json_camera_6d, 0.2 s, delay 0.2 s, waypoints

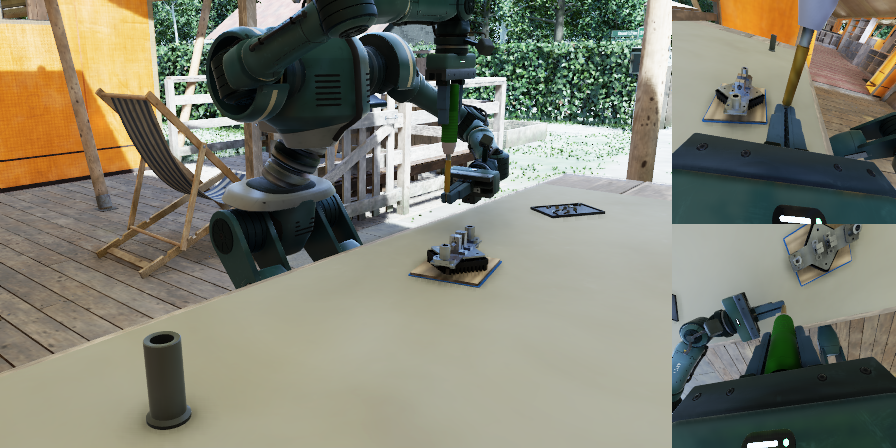R 224 -212 1212, 1 96 26, -67 20 -72, 31. L 233 -55 1261, -63 38 -68, -76 -17 62, 3. Base. Camera 379, -1 -96 -26
{"right": {"position": [0.224, -0.212, 1.212], "rotation": [0.746, 0.170, -0.644, -0.666, 0.202, -0.718], "gripper": 0.031}, "left": {"position": [0.233, -0.055, 1.261], "rotation": [-0.121, -0.911, -0.394, -0.764, -0.168, 0.623], "gripper": 0.003}, "base": [0.000, 0.000, 0.000]}

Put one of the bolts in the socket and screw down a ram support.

{"right": {"position": [0.221, -0.218, 1.201], "rotation": [0.746, 0.171, -0.644, -0.666, 0.201, -0.718], "gripper": 0.000}, "left": {"position": [0.233, -0.054, 1.262], "rotation": [-0.120, -0.911, -0.394, -0.764, -0.169, 0.622], "gripper": 0.000}, "base": [0.000, 0.000, 0.000]}
